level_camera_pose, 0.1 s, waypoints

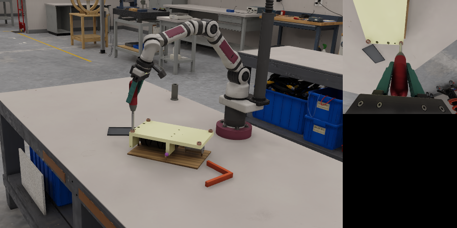R -141 463 1540, -32 94 14, -42 0 -91, 33. Camera 699, 1 32 95, 100 -4 0
R465616635468594514458500409033

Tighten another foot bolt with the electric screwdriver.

R465617635469594515457500410000
